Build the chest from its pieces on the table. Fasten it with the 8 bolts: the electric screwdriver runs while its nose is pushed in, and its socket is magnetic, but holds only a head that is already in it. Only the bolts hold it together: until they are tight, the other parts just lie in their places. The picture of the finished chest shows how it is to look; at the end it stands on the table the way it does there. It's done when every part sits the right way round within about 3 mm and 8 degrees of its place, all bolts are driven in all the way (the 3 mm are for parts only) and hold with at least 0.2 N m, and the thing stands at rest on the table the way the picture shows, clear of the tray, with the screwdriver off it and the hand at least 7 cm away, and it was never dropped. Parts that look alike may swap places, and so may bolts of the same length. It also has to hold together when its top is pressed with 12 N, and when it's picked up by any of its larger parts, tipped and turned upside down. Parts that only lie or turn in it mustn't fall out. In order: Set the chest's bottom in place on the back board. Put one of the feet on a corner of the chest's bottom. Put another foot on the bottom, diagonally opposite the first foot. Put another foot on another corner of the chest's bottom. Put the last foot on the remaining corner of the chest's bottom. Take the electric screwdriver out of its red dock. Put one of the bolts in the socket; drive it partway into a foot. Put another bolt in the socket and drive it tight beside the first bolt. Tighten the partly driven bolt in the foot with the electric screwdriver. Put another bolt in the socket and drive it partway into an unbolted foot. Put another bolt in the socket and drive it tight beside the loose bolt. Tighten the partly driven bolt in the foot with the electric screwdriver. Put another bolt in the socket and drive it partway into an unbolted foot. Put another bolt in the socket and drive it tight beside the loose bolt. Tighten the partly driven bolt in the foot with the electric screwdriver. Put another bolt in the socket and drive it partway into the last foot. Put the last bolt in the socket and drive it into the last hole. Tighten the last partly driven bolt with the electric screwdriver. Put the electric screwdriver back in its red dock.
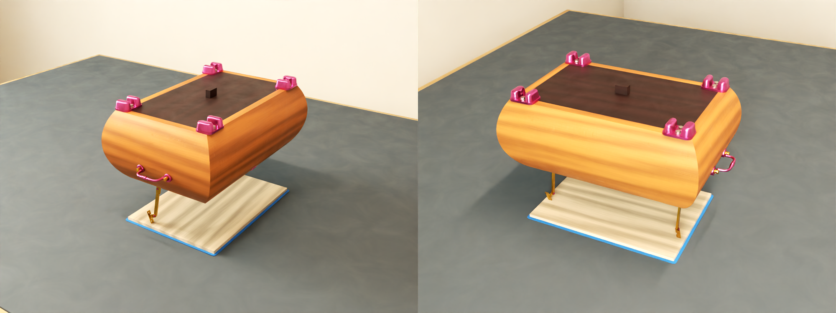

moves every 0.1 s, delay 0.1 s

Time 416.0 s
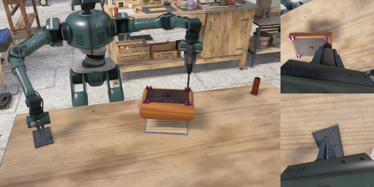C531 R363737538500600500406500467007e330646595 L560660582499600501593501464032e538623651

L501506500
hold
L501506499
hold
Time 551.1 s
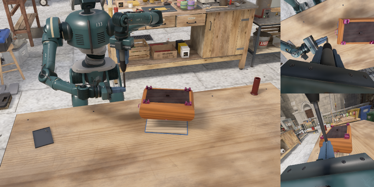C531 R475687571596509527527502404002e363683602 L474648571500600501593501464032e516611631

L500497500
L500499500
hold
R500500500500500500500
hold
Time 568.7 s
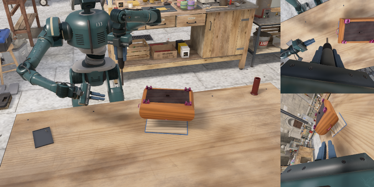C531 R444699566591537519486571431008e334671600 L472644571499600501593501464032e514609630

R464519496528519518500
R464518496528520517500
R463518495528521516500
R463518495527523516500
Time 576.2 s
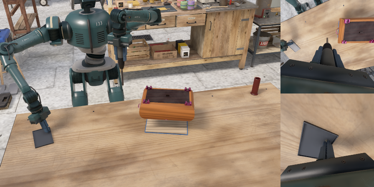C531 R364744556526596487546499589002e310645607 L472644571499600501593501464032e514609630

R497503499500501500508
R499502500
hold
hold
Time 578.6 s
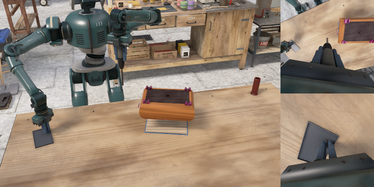C531 R363745555501600500547500588009e322644599 L472644571499600501593501464032e514609630

hold
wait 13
R499501500
R498501500500500500491
hold
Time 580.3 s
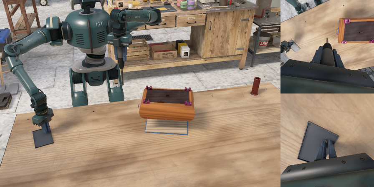C531 R363745555501600500547500588009e322644599 L472644571499600501593501464032e514609630

hold
hold
hold
hold
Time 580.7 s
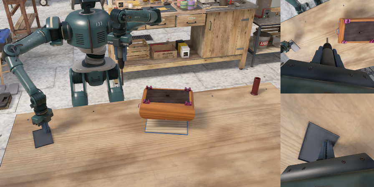C531 R363745555501600500547500588002e321644599 L472644571499600501593501464032e514609630

hold
hold
hold
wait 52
R500495500
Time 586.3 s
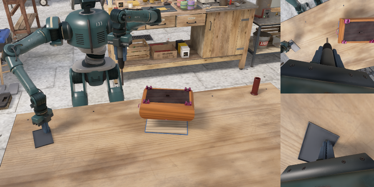C531 R363745555500600500547500588002e321644599 L472644571499600501593501464032e514609630

R500488500500499500500
R502475502500497500500
R505465505500495500500
R506458507500493500500
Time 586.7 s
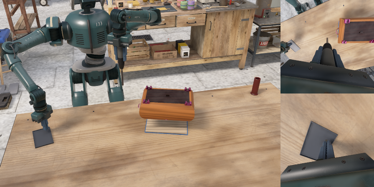C531 R363737556500600500544500590002e320641600 L472644571499600501593501464032e514609630

R506455509500493500500
R507454509501492500500
R508454508501492500500
R508453509501492500500
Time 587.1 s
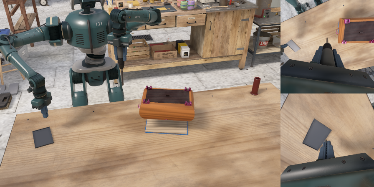C531 R366718560501600500534500594002e314632603 L472644571499600501593501464032e514609630

R507452510500493500500
R506452510500493501500
R505453511501492501500
R505456510501492500500e497481507
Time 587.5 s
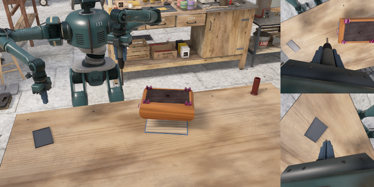C531 R369698564500600500523500597002e311625607 L472644571499600501593501464032e514609630

R505460508500493500500
R504470505500495500500
R503481504
R501490502501499500500
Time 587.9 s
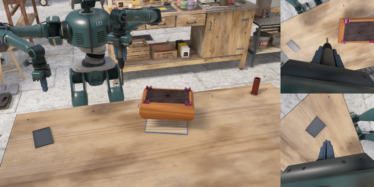C531 R370683567500600500515500599002e310618610 L472644571499600501593501464032e514608630

R501493501500499500500
hold
R500498500
hold
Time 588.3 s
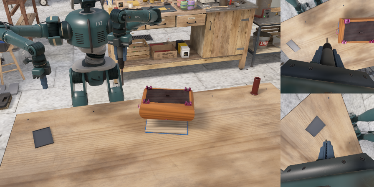C531 R371680567500600500514500599002e310617610 L472644571499600501593501464032e514608630

hold
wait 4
R500500501
hold
B500503499
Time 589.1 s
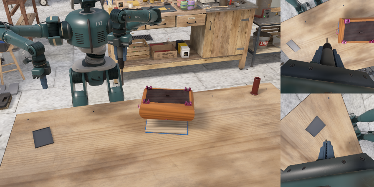C531 R371680567500600500514500599002e310617610 L472644571499600501593501464032e514608630

B499507497
B498512495
B498516493
B498519491
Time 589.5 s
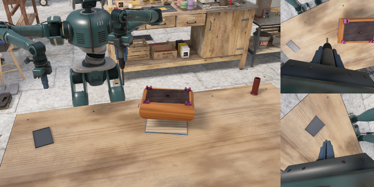C531 R372680568500600500515500599002e312617612 L473644571499600501593501463032e516608630

B497522490
L500499500 B497526489
B497529487
B496531486
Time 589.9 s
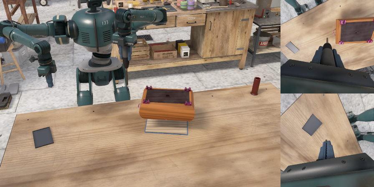C531 R377680572500600500517500598002e318617618 L478644572499600501592501461032e523608630

B496533485
B496536484
B496538483
B495539483
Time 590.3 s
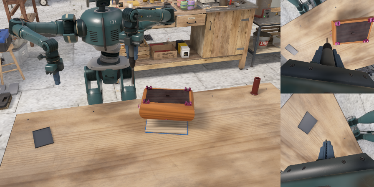C531 R386680578500600500522500598002e329617626 L487644574500600501590501457032e534608629

B495539483
B495539483
B496539482
B496539482
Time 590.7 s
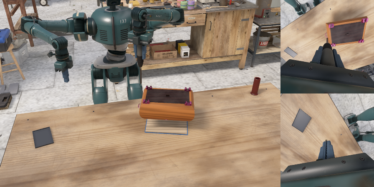C531 R396680585500600500527500596002e342617635 L497644575499600501588501452032e547608628

B496538483
B495537484
B495535485
B496533485
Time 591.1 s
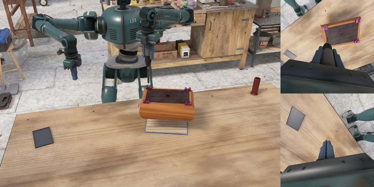C531 R407680590500600500532500595002e355617644 L507644575500600501585501448032e559608626

B497530486
B497528488
B497525489
B497521491
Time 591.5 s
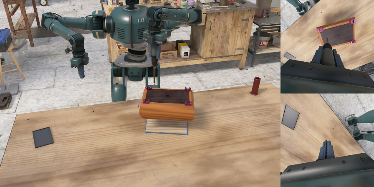C531 R415680595500600500535500594002e366617650 L514644576500600501583501444032e569608624

B498517492
B498514494
B499510495
B499506497
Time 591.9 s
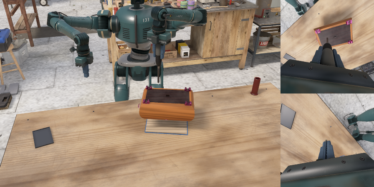C531 R420680597500600500538500593002e372617654 L519644576500600501582501442032e575608623

hold
hold
hold
hold
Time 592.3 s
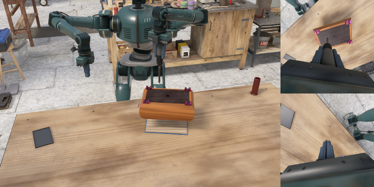C531 R421680598500600500538500592002e373617654 L520644576500600501581501442032e576608623

hold
hold
hold
hold
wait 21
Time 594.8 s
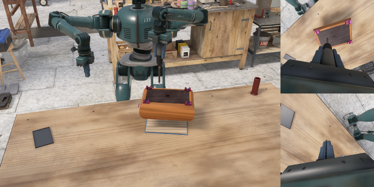C531 R421680598500600500538500592002e373617654 L520644576500600501581501442032e576608623

hold
hold
hold
hold
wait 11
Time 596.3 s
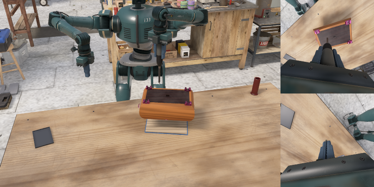C531 R421680598500600500538500592002e373617654 L520644576500600501581501442032e576608623

hold
L504500497
L510502491
L519505484
L527506478
L534507472
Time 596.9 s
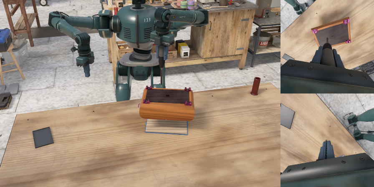C531 R421680598500600500538500592002e373617654 L524645572500600501581501442032e577610622

L537508468
L537508466
L535508466
L534507468
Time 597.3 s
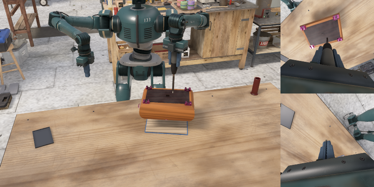C531 R421680598500600500538500592002e373617654 L539649559499600502581502442032e578613621

L532507472
L525505479
L515505487
L508503493
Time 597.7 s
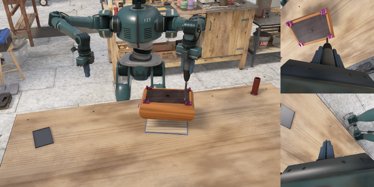C531 R421680597500600500538500592002e373617654 L552652548499600502581502442032e572616618

L504501496
L502500498
L501500500
hold
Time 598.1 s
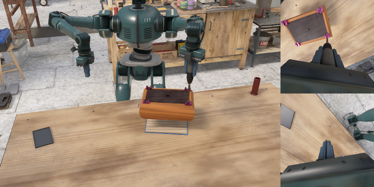C531 R421680598500600500538500592002e373617654 L555653546499600501581501442032e570617617

hold
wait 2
L500499500
hold
hold
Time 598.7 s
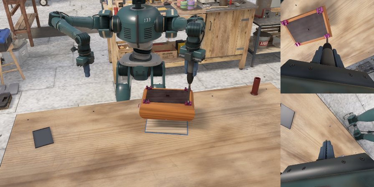C531 R421680598500600500538500592002e373617654 L555653546499600501581501442032e570617617

hold
hold
hold
hold
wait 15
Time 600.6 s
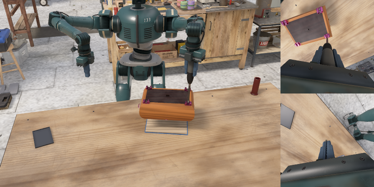C531 R421680598500600500538500592002e373617654 L555653546500600501581501442032e570617617

hold
hold
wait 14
L500502501
L501504502e506499502
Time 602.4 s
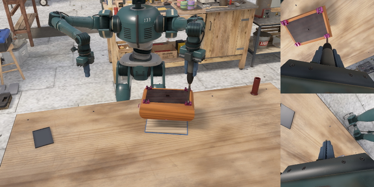C531 R421680598500600500538500592002e373617654 L555653546500600501581501442032e570617617

L502505503
L501503502
L500503501
L500502500
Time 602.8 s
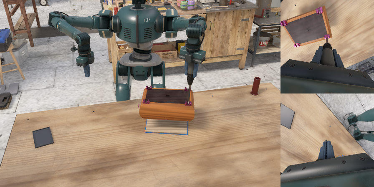C531 R421680598500600500538500592002e373617654 L556656546499600501581501442032e573617618

L500502500
hold
L500500500
hold
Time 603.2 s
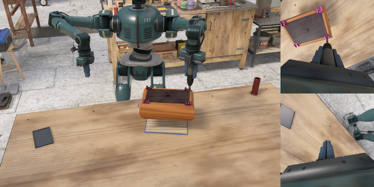C531 R421680598500600500538500592002e373617654 L555657546500600501581501442032e573618618

hold
L499500500
hold
L500501500
L500501500
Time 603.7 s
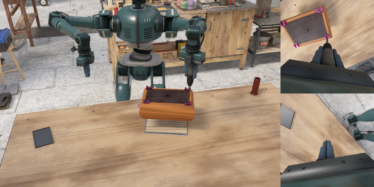C531 R421680598500600500538500592002e373617654 L555657546500600501581501442032e573618618

L500501500
L500501500
L500501500
L500501501
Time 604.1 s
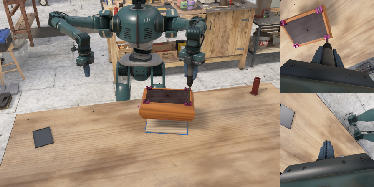C531 R421680598500600500538500592002e373617654 L555658546500600502581501442032e573618618

hold
hold
hold
hold
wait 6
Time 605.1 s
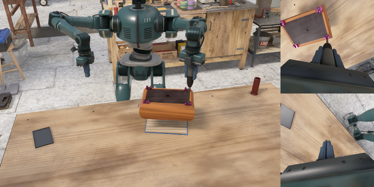C531 R421680598500600500538500592002e373617654 L555659546500600501581501442032e574619618

hold
L500499500
L500500499
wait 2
L501499500
L501499501
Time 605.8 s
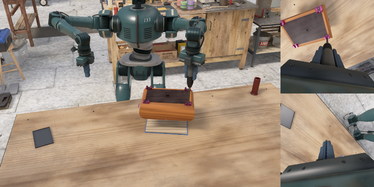C531 R421680598500600500538500592002e373617654 L555659546500600502581501442032e573619618

hold
L499499501
hold
L499499500
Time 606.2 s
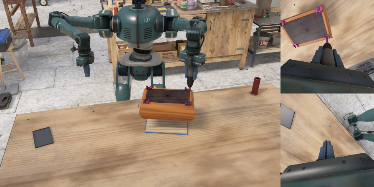C531 R421680598500600500538500592002e373617654 L556659546499600501581501442032e574619618

L499500499
L499500499
L500499499
hold
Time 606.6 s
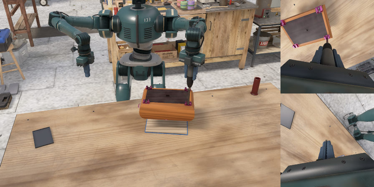C531 R421680598500600500538500592002e373617654 L555659546500600502581501442032e573619618

L501499499
L501499500
L501500501
hold
